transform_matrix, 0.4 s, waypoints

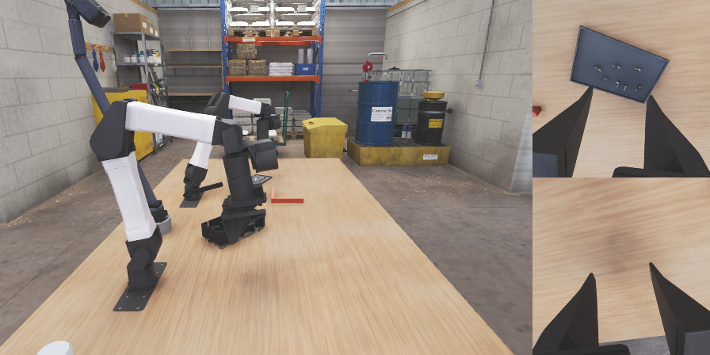R 288 -279 127, 17 -1 -99, 3 100 -1, 62. L 318 553 103, 2 -1 -100, 30 95 0, 62. Camera 368 -1014 498, 0 96 -30, 100 -1 -1
right matrix: -0.985 0.025 0.169 0.288 0.024 1.000 -0.009 -0.279 -0.169 -0.005 -0.986 0.127; gripper: 0.062
left matrix: -0.953 0.301 0.018 0.318 0.301 0.954 -0.008 0.553 -0.019 -0.002 -1.000 0.103; gripper: 0.062

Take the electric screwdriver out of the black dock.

right matrix: -0.946 0.253 0.202 0.288 0.248 0.967 -0.049 -0.335 -0.207 0.004 -0.978 0.138
